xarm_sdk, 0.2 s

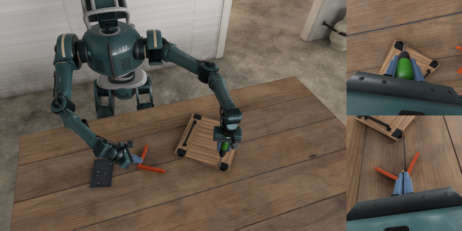R 538 104 838, -18 64 -75, 95 31 4, 2. L 568 480 923, 0 -1 -100, -19 -98 0, 32. Base. Camera 1207 192 1847, -68 7 -73, 10 100 0
right.set_servo_cartesian([538.4, 103.9, 838.1, 176.8, -41.5, 110.4])
right.set_gripper_position(14)
left.set_servo_cartesian([568.3, 479.8, 922.8, 179.7, -0.2, -11.2])
left.set_gripper_position(247)
base.move(0.0, 0.0, 0.0)

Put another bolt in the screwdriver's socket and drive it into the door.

right.set_servo_cartesian([540.4, 113.4, 832.8, 179.7, -44.1, 105.9])
right.set_gripper_position(0)
left.set_servo_cartesian([568.3, 479.8, 914.8, 179.6, -0.2, -11.3])
left.set_gripper_position(2)
base.move(0.0, -0.1, 0.0)
